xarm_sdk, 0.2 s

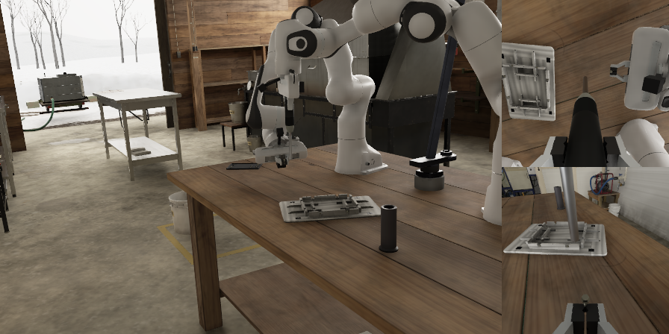R 408 -320 101, 32 91 -27, 94 -34 -3, 2. L 423 -242 320, 3 -1 -100, -34 -94 0, 32. Camera 1280 1202 523, -42 -87 -24, -89 45 -6
right.set_servo_cartesian([407.7, -320.1, 101.2, -173.4, -74.1, 63.8])
right.set_gripper_position(20)
left.set_servo_cartesian([422.6, -241.7, 319.8, -180.0, -1.7, -20.0])
left.set_gripper_position(336)

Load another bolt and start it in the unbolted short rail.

right.set_servo_cartesian([412.3, -278.6, 102.9, -177.6, -81.2, 68.4])
right.set_gripper_position(0)
left.set_servo_cartesian([422.7, -241.6, 318.8, -180.0, -1.6, -19.9])
left.set_gripper_position(4)
